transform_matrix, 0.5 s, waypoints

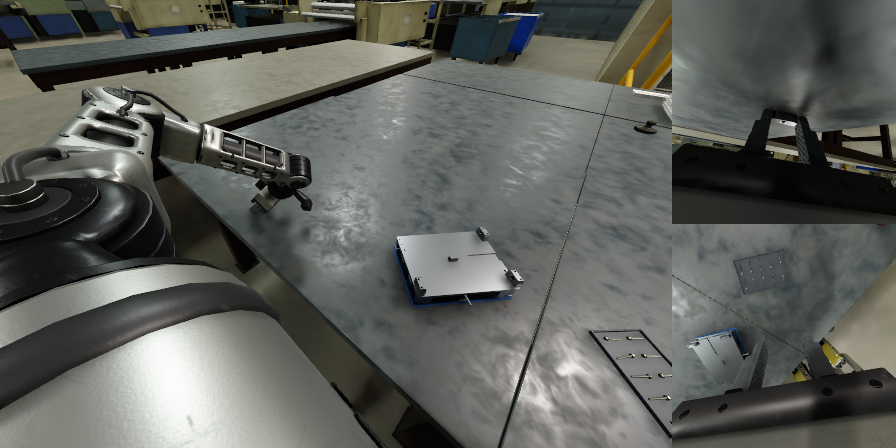R 429 -223 292, 0 0 -100, -67 -75 0, 44. L 310 573 16, -26 66 -71, -93 -36 0, 31. Base. Head 44 45. Camera 98 56 455, 50 49 -71, 70 -72 0
right matrix: 0.747 -0.665 0.001 0.429 -0.665 -0.747 0.002 -0.223 -0.001 -0.002 -1.000 0.292; gripper: 0.044
left matrix: 0.249 -0.934 -0.255 0.310 -0.660 -0.357 0.661 0.573 -0.709 0.004 -0.705 0.016; gripper: 0.031
base: 0.000 0.000 0.000
head: 0.772 0.790

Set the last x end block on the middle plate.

right matrix: 0.747 -0.665 0.001 0.429 -0.665 -0.747 0.002 -0.223 0.000 -0.002 -1.000 0.292
left matrix: 0.123 -0.956 -0.268 0.313 -0.717 -0.272 0.641 0.555 -0.686 0.113 -0.719 0.051; gripper: 0.021
